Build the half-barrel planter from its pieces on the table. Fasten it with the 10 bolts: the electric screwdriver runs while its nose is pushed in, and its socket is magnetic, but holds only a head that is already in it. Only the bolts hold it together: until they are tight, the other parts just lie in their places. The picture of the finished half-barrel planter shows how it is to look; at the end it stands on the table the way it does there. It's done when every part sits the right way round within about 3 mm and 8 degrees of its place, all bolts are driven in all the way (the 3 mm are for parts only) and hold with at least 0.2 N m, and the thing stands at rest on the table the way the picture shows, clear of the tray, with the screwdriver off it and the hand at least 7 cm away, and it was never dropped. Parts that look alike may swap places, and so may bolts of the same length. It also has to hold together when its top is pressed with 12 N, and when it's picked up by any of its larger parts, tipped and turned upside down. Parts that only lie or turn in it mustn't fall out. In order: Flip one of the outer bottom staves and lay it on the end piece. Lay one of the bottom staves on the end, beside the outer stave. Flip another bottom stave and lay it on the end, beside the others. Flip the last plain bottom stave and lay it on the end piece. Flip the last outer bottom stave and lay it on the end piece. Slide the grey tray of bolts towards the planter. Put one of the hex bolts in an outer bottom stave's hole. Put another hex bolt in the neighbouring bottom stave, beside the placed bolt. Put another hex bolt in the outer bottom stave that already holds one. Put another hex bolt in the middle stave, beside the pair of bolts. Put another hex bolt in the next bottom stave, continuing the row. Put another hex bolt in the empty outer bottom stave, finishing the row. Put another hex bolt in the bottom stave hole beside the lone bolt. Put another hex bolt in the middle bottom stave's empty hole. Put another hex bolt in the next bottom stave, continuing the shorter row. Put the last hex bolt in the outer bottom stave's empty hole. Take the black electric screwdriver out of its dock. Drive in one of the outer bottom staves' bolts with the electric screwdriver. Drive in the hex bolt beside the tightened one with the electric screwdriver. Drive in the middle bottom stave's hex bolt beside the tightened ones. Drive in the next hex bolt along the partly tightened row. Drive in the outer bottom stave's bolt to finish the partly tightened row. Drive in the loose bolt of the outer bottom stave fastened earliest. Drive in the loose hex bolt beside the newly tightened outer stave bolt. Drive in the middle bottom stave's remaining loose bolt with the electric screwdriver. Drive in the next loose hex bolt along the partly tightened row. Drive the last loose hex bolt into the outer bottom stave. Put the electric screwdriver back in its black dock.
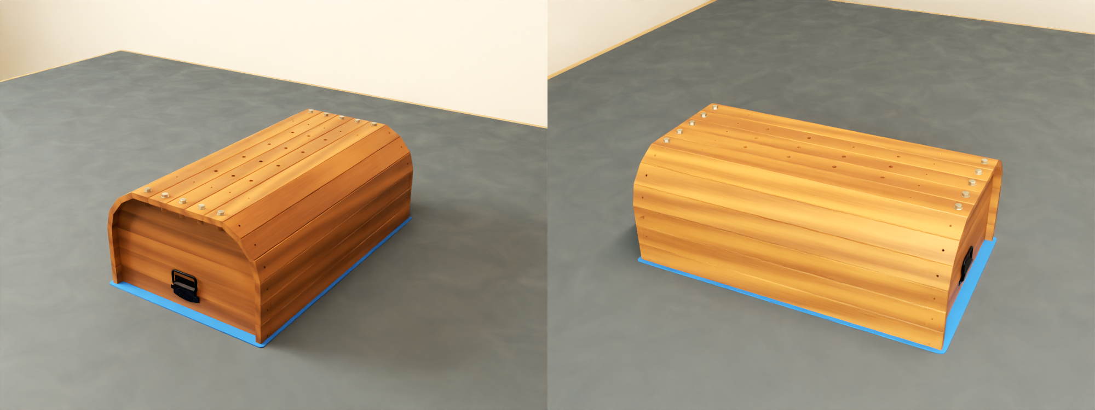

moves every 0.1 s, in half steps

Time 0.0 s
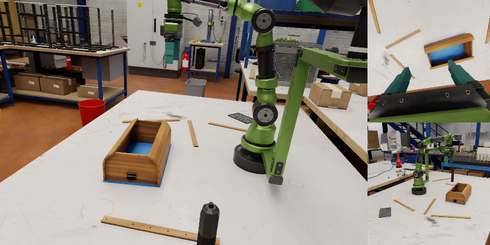C522 R490531484500600500483500401094e564492466

hold
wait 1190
R502496502500504500500
R504492508500512500460
R508494520500526500460
R514500534500540500460
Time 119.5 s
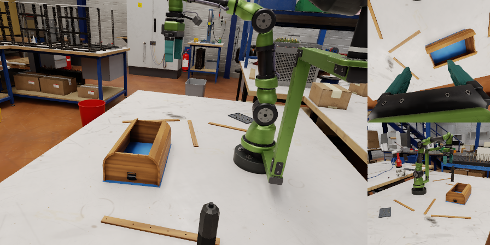C522 R491530487500600500469500405084e564492466

R522516550500548500460
R530534564500552500467
R532550568500552500500
R534562566500548500500
R534572560500542500500
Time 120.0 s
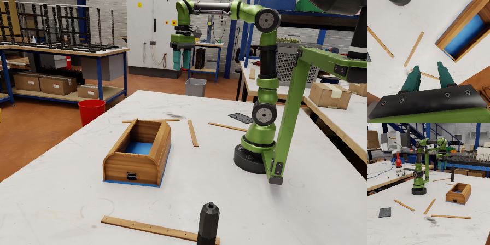C522 R500543504500600500429500429044e568491467

R534578554500538500500
R534582552500536500500
R534584548502534500500
R532586544502534500500
R530588544500532500500
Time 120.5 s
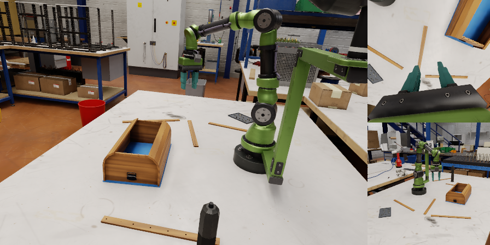C522 R509566517500600500410500457044e569491469

R528592540500530500500
R526594536500530500500
R524594530500530500500
R520596526502528500500
R516598520502524500500
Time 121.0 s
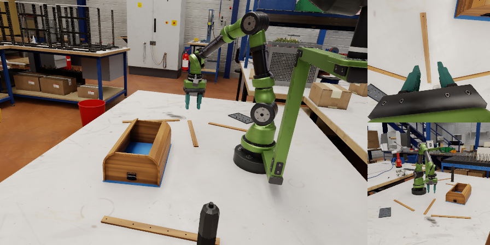C522 R515590525501600500402500482044e560493475

R512598514500518500500
R508590508500512500500
R506578504502506500500
R504556502
R502534500500500502500
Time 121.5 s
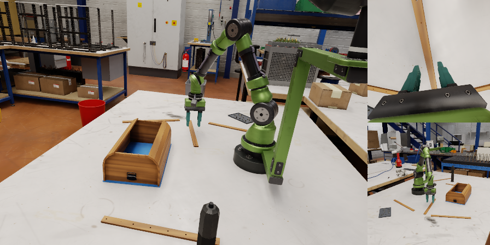C522 R518614527501600500400501492044e548499483

R500514500
R500504500500500500500
hold
hold
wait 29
R498504500500500500497
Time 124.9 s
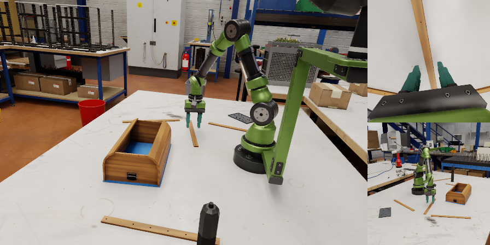C522 R518615527500600500400500492044e548500484

R498512500500500500496
R500520500500500500509
R500528500
R498528500500500500497
R500522500
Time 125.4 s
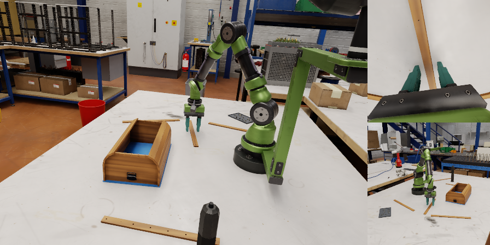C522 R517620527501600500400501492043e544502487

R500510500500500500497
R500504500
hold
R500500500500500500497
hold
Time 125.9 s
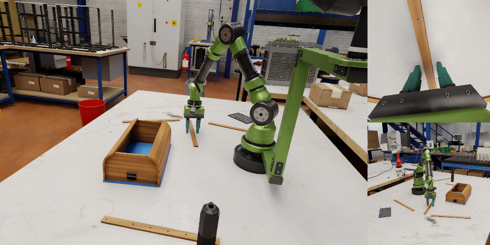C522 R517622527501600500400501492040e543503488

R500500500500500500497
hold
R500500500500500500497
hold
hold
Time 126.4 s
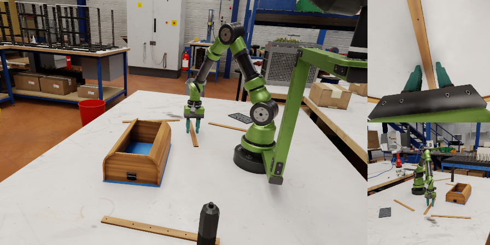C522 R517622527501600500400501492033e543503488

R500500500500500500496
hold
R500500500500500500497
hold
R500500500500500500497
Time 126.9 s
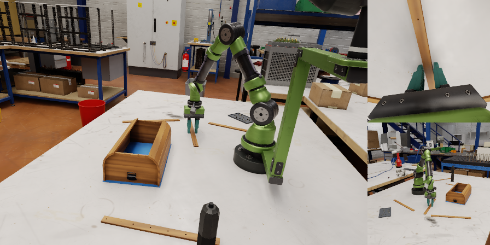C522 R517622527501600500400501492026e543503488

hold
R500500500500500500497
hold
hold
hold
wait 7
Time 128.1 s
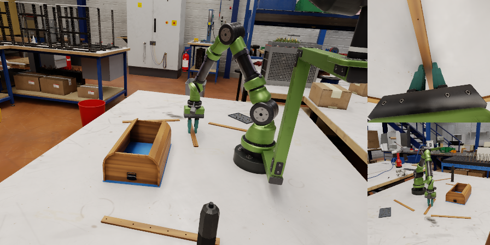C522 R517622527501600500400501492021e543503488

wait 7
R500498500
R500492500
R500480500
R498464498500496500500
R492446494500492500500
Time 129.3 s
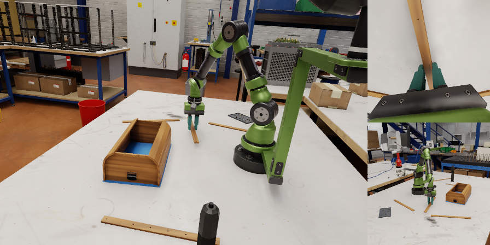C522 R517616527501600500401500490021e546501486

R482430484500486500500
R468422476500478500500
R454424466500474500500
R444430456500472500500
R438438446500472500500
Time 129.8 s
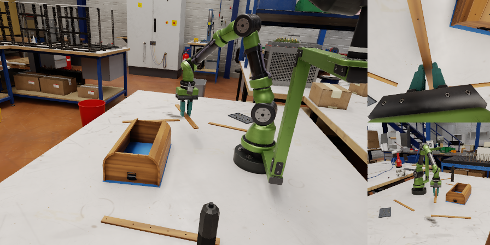C522 R505596518500600500405500468021e554495476

R434446440498474500500
R434454434498476500500
R434462430500474500500
R436470428500474500500
R438478426500474500500
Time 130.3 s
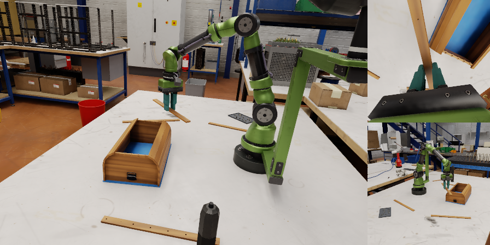C522 R487585499500600500416500446021e553495471

R438486422500474500500
R440494418500472500500
R446508420498470500500
R456522430498470500500
R468534448500476500500
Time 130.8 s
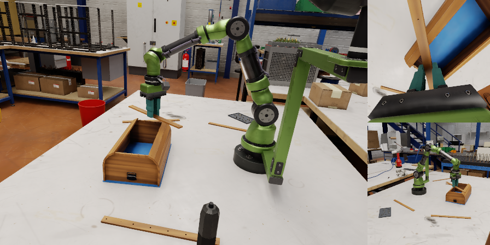C522 R473587479501600500434501425021e544498468

R478540468500486502500
R488536484500494502500
R496526496
R500514502
R500506504
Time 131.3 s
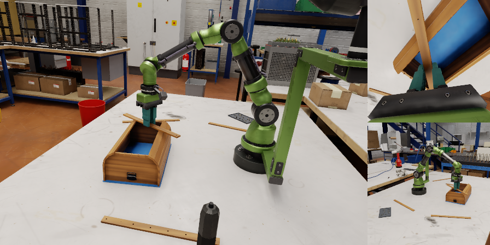C522 R471594476500600500437500422021e539501467

hold
hold
hold
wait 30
R500502500500500500515
hold
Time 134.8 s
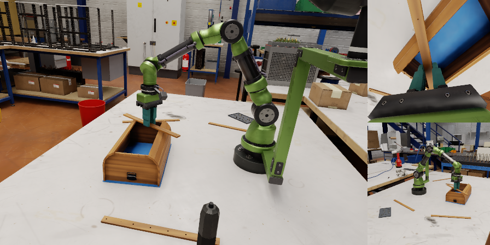C522 R471594476500600500437500422021e539501467

hold
hold
hold
hold
R500496500
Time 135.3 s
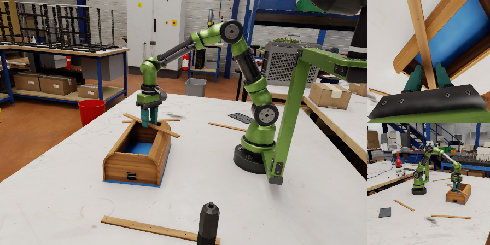C522 R471594476500600500437500422036e539501467

R498492500
R498484500496498502500
R504474498488498506500
R510468494478498512497
R518472488464496520509
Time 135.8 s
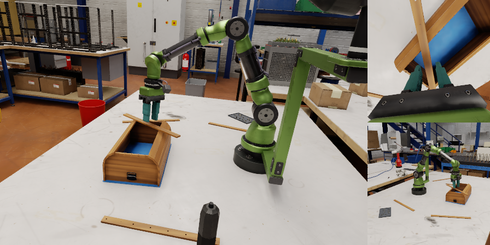C522 R472588475493599487439486422036e544498469

R528480486452494526500
R538488482446492530500
R548494480444492534500
R554498480444494534497
R556502480444494536500
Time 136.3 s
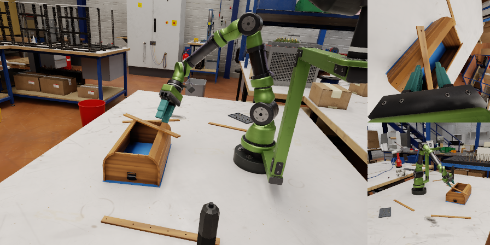C522 R483586471471578445453438437035e557494476

R556504480446494536500
R556508480446496536500
R554512482444496538509
R546516484448496538497
R536520482454498534500
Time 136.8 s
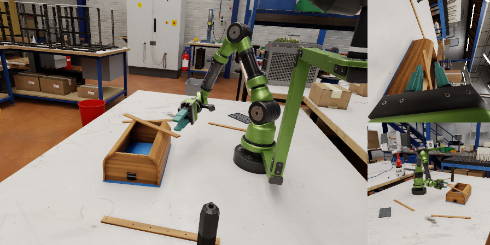C522 R498589465453522415487402483034e552503496

R524522478462498528500
R510520476474498520497
R500516476486500512497
R496510480494500504500
R496504488
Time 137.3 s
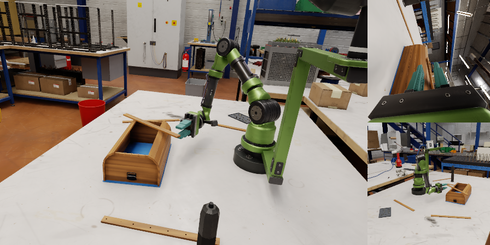C522 R500593459451499413500400501027e546518513

hold
hold
hold
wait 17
R498500498
R496500492
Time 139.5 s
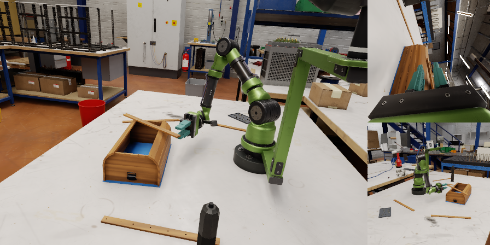C522 R499593459452500413500400500026e546518513

R492500486
R488500478
R486500472
R488500474
R492500484
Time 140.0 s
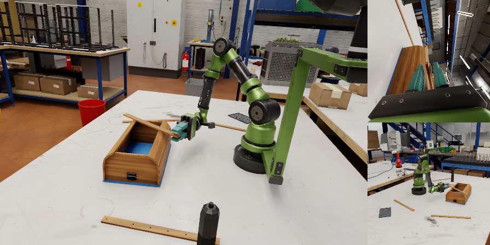C522 R496593453452500413500400500026e542518510

R496500492
hold
hold
R500498500500500500475
hold
R500500500
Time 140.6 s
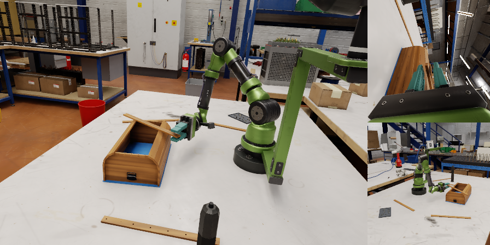C522 R496593452452500413500400500026e542518510

hold
hold
hold
hold
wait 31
R500496500
